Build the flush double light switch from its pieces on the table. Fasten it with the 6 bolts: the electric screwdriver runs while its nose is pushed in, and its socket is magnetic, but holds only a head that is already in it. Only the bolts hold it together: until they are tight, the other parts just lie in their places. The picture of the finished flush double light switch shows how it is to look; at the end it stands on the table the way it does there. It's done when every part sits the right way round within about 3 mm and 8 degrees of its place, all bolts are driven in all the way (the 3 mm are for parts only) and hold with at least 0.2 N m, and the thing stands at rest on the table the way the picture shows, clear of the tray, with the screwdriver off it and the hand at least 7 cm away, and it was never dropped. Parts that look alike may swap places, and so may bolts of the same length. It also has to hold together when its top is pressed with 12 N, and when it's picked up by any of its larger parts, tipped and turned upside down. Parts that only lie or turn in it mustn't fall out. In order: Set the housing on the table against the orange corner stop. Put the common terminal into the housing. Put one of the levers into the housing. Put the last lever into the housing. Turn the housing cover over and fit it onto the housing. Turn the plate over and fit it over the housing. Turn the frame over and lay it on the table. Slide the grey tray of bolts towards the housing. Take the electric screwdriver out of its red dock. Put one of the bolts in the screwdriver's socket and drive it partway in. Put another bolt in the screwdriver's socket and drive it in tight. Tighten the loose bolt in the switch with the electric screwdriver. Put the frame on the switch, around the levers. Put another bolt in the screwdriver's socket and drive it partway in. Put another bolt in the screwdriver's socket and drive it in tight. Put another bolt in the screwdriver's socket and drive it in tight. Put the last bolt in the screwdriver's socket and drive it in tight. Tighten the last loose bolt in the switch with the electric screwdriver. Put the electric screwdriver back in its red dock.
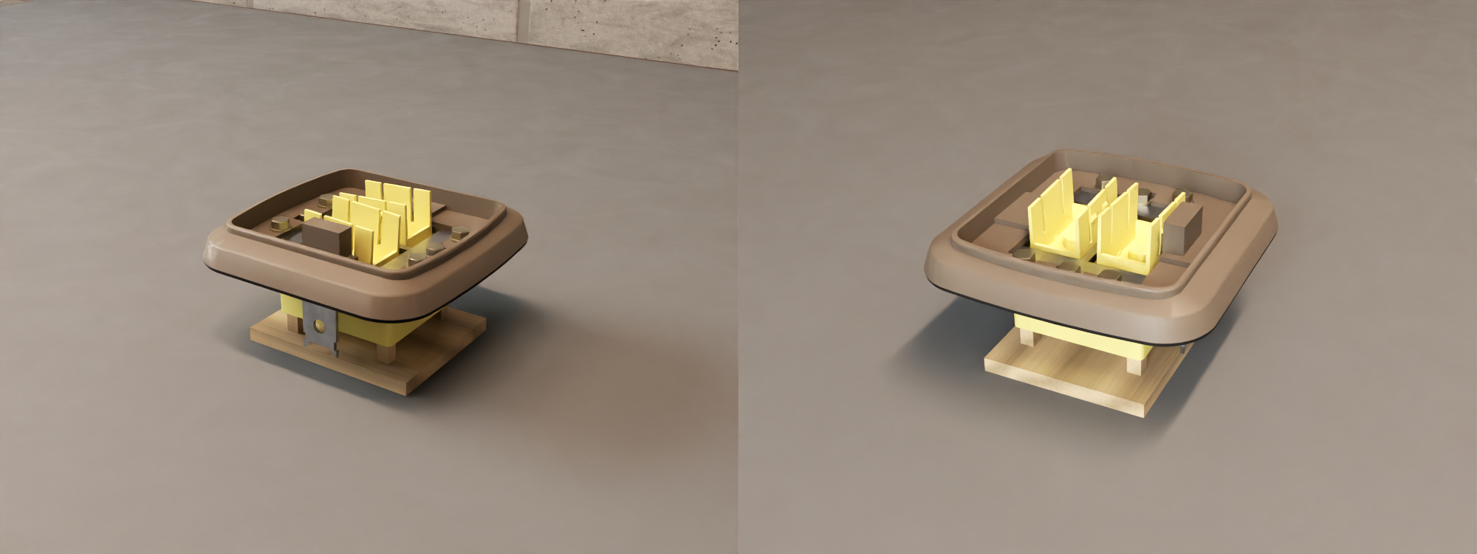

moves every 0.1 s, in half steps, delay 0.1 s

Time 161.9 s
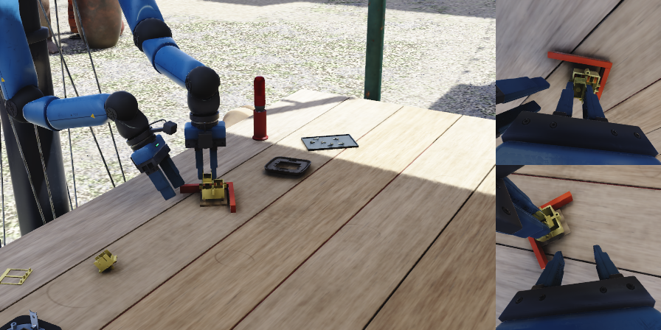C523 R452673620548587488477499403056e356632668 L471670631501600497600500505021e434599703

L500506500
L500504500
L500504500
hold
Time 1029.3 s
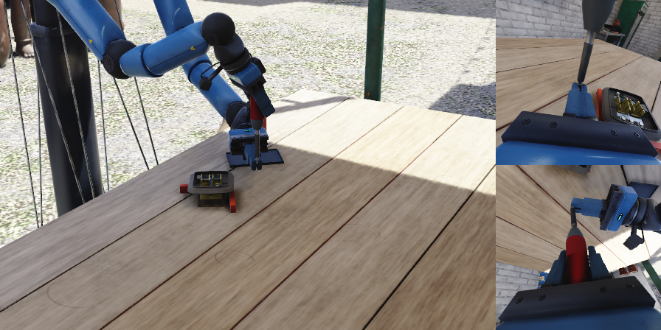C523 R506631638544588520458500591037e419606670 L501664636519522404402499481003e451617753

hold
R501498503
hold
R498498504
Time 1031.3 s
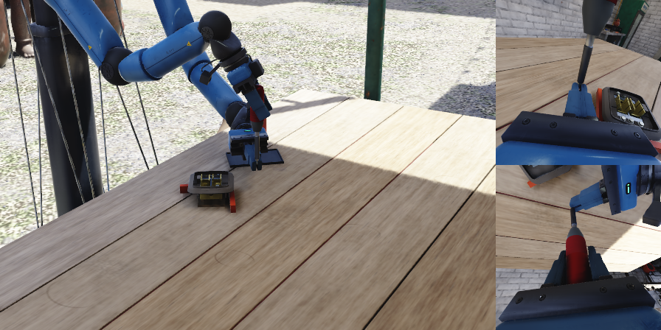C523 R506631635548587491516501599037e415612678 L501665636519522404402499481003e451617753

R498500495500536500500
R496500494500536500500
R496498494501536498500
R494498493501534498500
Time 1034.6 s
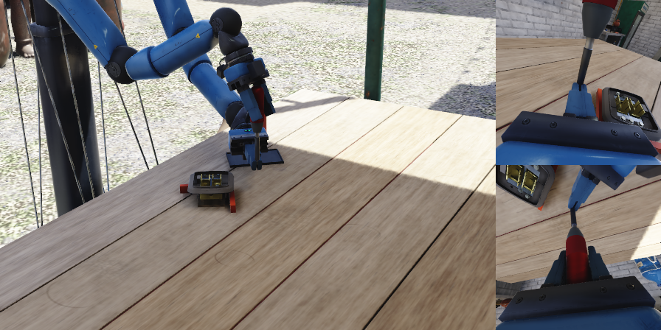C523 R505632632536587467566501575037e418613683 L501664636519522404402499481002e451617753

hold
hold
hold
hold
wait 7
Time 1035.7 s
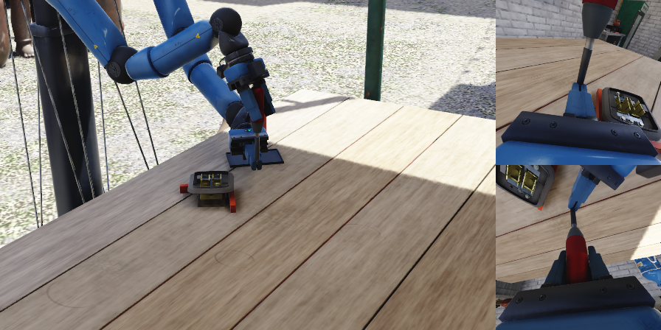C523 R505632632536587467566501575037e418613683 L501664636519522404402499481002e451617753

hold
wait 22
L498500499500500500514
L498500499500500500510
hold
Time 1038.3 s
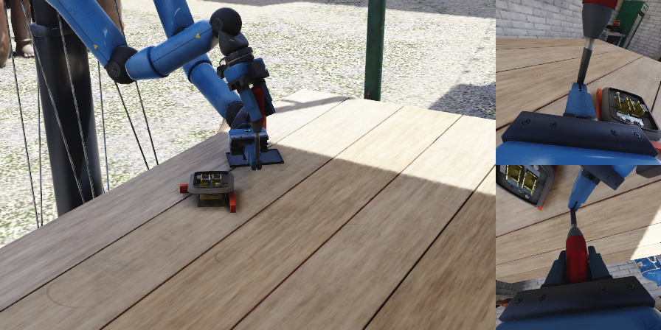C523 R505632632537587467566501575037e418613683 L501664636519522404402499480002e451617753

hold
L500498504
L499496511
R497496501 L492494516
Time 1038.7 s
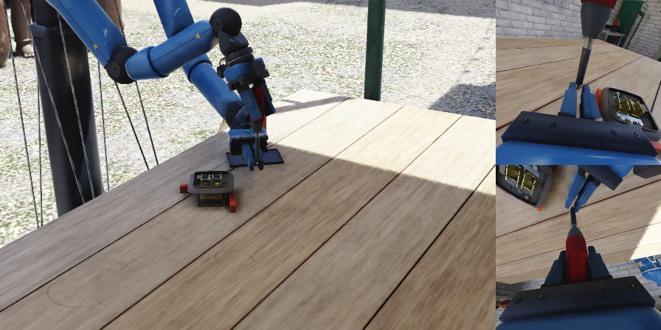C523 R505632632537587468566500575037e418613683 L501664636519522404402499481012e451618755

R497490501 L481490522503504499500
R492484498499498502500 L462488524504508500500
R479478493497492501500 L442484520508510502500
R458478485500488500500 L423484509511514501488
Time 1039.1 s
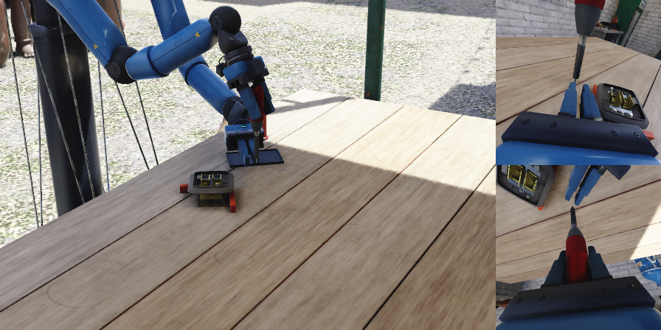C523 R505631632536587468566500575037e418612682 L496663640516524404401500484012e447622761

R435484474500482500500 L412484490513518500500
R419492465500478500500 L408490475515520500500
R412510462502476501500 L412494462514520502500
R417526464500476500500 L426500459513518501500
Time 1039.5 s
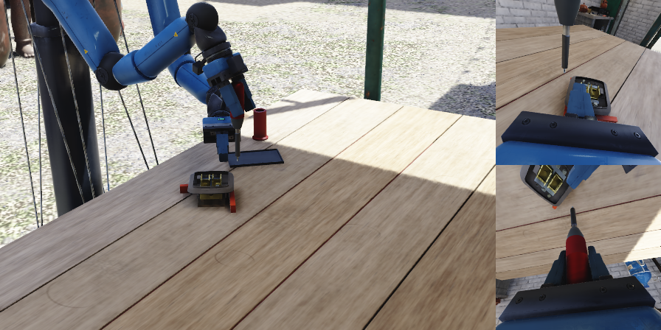C523 R491628627540587472555501583037e410617679 L478660639504534406400501496000e440626764

R432536471499480502500 L447508467508512502500
R449538481499484502500 L468512479504508500500
R468532488500490500500 L487512490502504501500
R483520494 L497508497
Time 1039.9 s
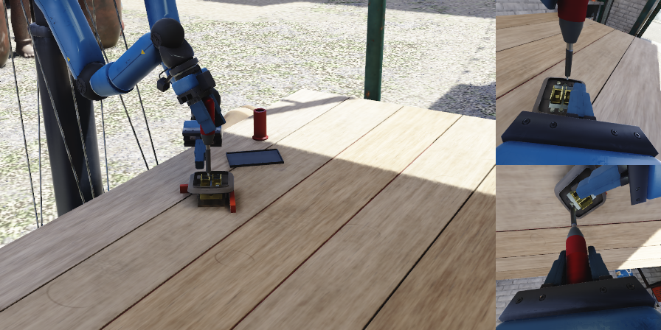C523 R475636620544587480540501591037e397623679 L465662631494541409400500506000e439622758

R494510499
R500504500499500502500
hold
hold
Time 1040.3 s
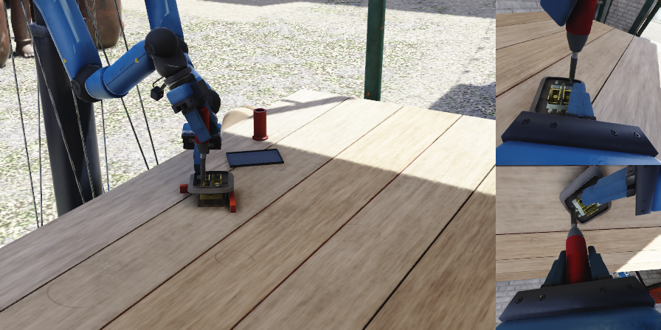C523 R474639619544588480540501592037e396623679 L465663631494541409400499506000e439622757

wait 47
R499498502
R499500502
R499504502
R499504502
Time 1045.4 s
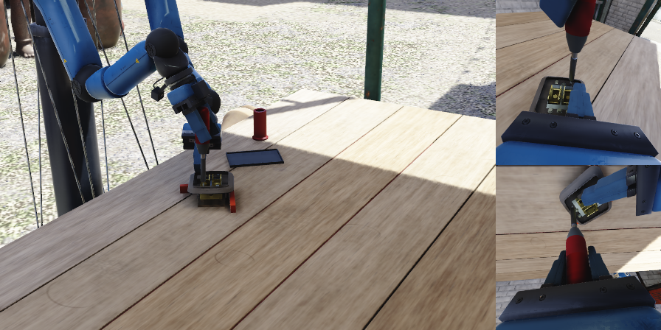C523 R474639619544588480540501592037e396623679 L465663631494541409400499506000e439622757

R502504501
R502504501
hold
R499500502
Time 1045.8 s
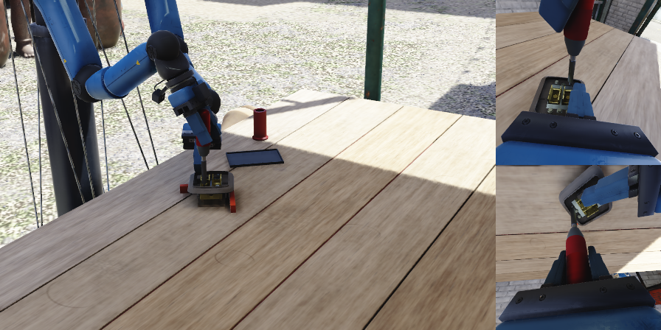C523 R475640619544588480540501592037e396623679 L465663631494541409400499506000e439622757

hold
R498500504
hold
R497500503
R497500501
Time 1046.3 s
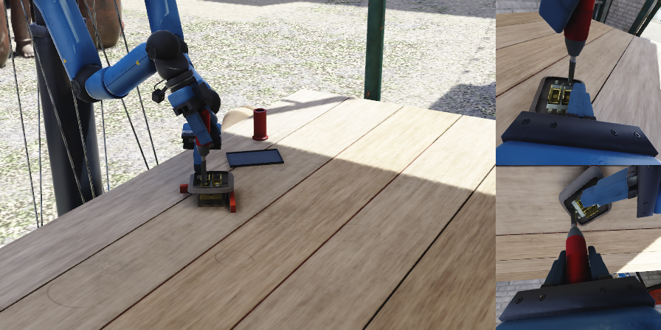C523 R475640620544588480540501592037e396624680 L465663631494541409400499506000e439622757

R496502498
R499502497
R499502497500500500500
R501502498
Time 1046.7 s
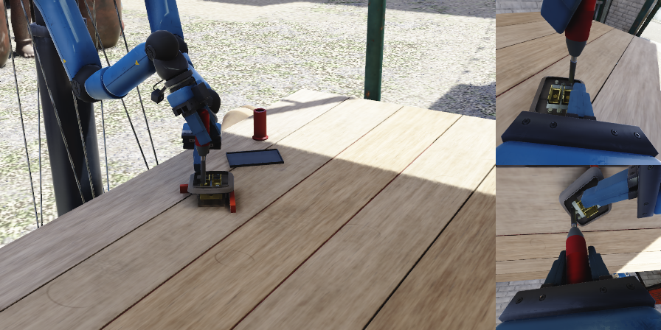C523 R474640619544588480540501592037e396624679 L465663631494541409400499506000e439622757

R501502498
R503502499
R503504499
hold
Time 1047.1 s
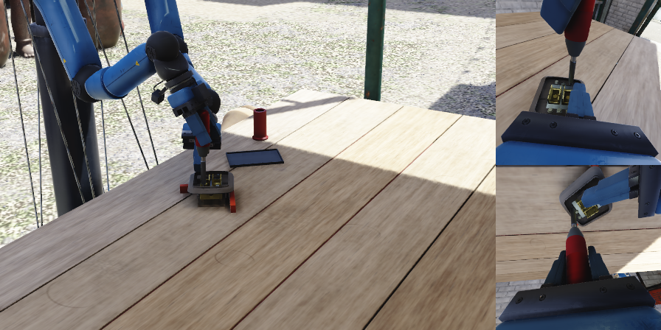C523 R475641619544588480540501592037e396624679 L465663631494541409400499506000e439622757

R499498502
hold
hold
hold
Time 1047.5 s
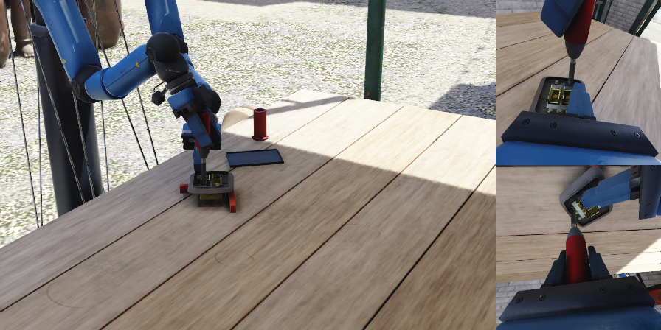C523 R475642619544588480540501592037e396624680 L465663631494541409400499506000e439622757

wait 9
R499498502
R499500502
R499502502
R499502502
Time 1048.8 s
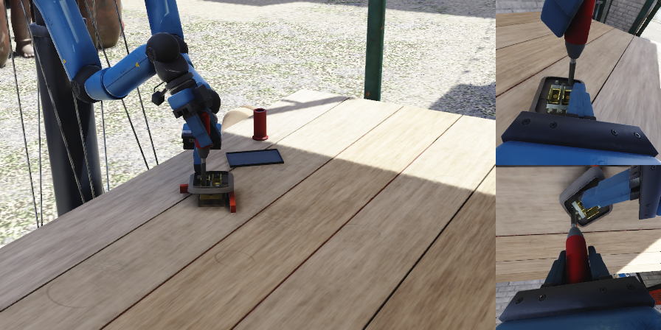C523 R475642619544588480540501592037e395624680 L465663631494541409400499506000e439622757

R499504502
R501504503
R501506503
R502508501
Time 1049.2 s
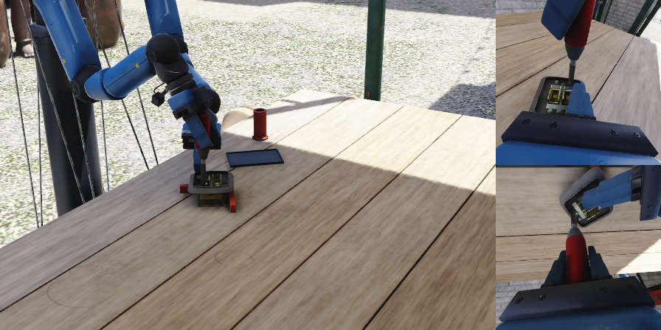C523 R474642619544588480540502592037e395624680 L465663631494541409400499506000e439622757

R500510500
hold
R500508500
R500510500
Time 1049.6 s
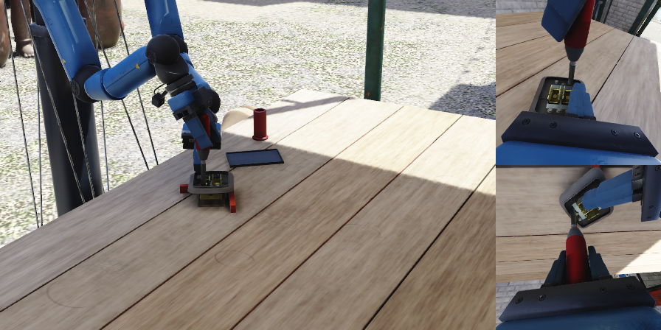C523 R474643619544588480540501592037e395624680 L465663631494541409400499506000e439622757

hold
hold
R500510500
hold
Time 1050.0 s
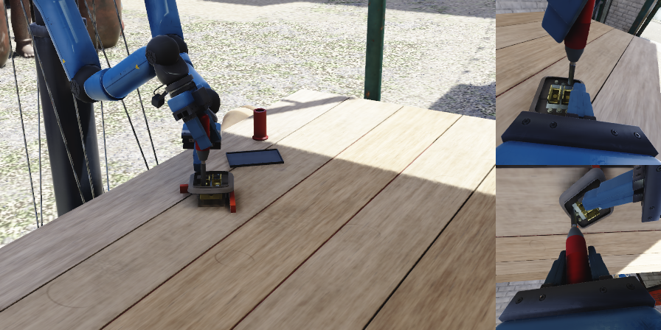C523 R474643619544588480540501592037e395624680 L465663631494541409400499506000e439622757

R500510500
hold
R502512501 L501502498
L501506498
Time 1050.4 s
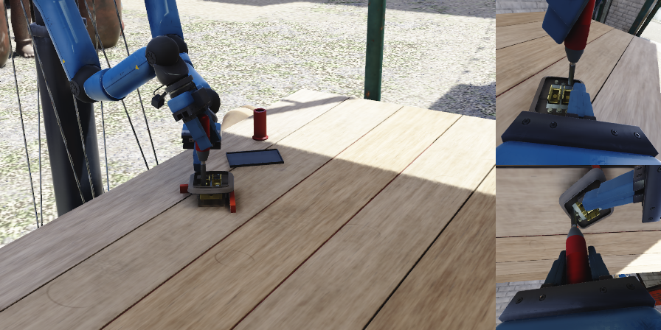C523 R474644619544588480540501592037e395624680 L465663631494541409400499506000e439622757

L501508498
R500510500 L501510498
L499512497
L498514499
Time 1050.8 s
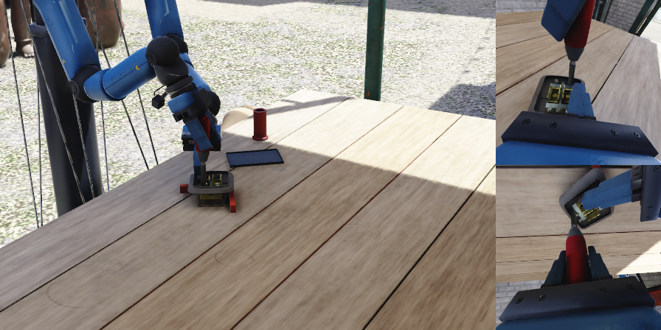C523 R474644619544588480540501592037e395624680 L465665631494541409400499506000e440622756

R502510501 L500512500
L500514500
L500516500
hold
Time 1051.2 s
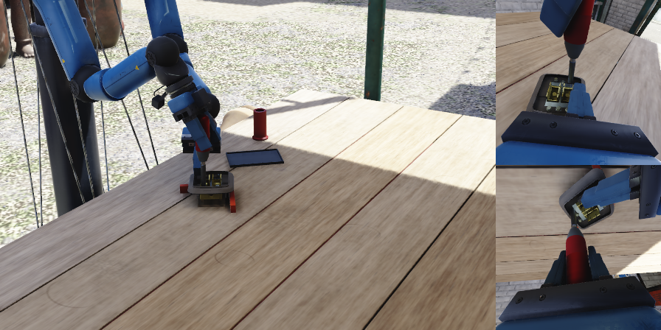C523 R474644619544587479540502592037e395624681 L465666631494540408400500506000e440622756

hold
hold
R502510501
hold
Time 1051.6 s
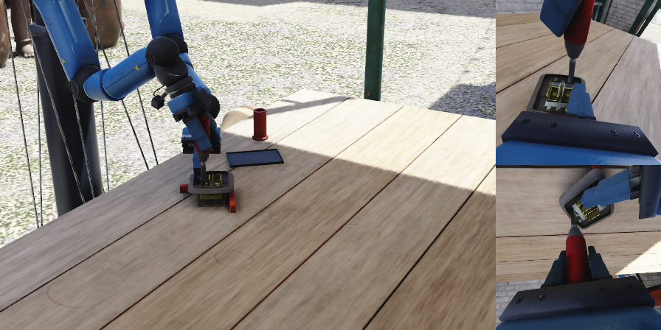C523 R474644619544587480539502592037e395624680 L465666631494539408400500506000e440622756

hold
hold
R502508501
R502506501
